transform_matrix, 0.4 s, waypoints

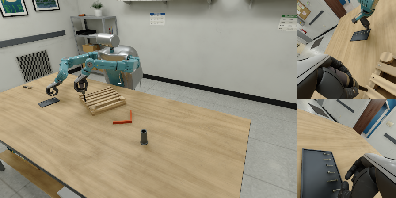R 713 -255 27, 17 2 -99, 49 -87 6, 0, tips 18 36 106, 18 58 108, 6 44 74. L 674 114 157, -4 8 -100, -71 70 9, 25, tips 20 -27 124, 23 -67 124, 6 -66 124. Base. Camera 1487 1179 761, -75 -45 -49, -50 87 -2
right matrix: 0.855 0.491 0.169 0.713 0.494 -0.869 0.022 -0.255 0.157 0.065 -0.985 0.027; gripper: 0.000; thumb: 0.018 0.036 0.106; index: 0.018 0.058 0.108; middle: 0.006 0.044 0.074
left matrix: -0.706 -0.707 -0.040 0.674 -0.708 0.702 0.083 0.114 -0.030 0.087 -0.996 0.157; gripper: 0.025; thumb: 0.020 -0.027 0.124; index: 0.023 -0.067 0.124; middle: 0.006 -0.066 0.124
base: 0.000 0.000 0.000

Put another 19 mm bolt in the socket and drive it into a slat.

right matrix: 0.855 0.491 0.168 0.713 0.494 -0.869 0.022 -0.255 0.157 0.064 -0.986 0.026; gripper: 0.001; thumb: 0.018 0.035 0.106; index: 0.019 0.059 0.108; middle: 0.006 0.044 0.073
left matrix: -0.707 -0.706 -0.044 0.674 -0.707 0.702 0.083 0.114 -0.027 0.090 -0.996 0.151; gripper: 0.010; thumb: 0.022 -0.059 0.111; index: 0.021 -0.050 0.118; middle: 0.006 -0.052 0.117
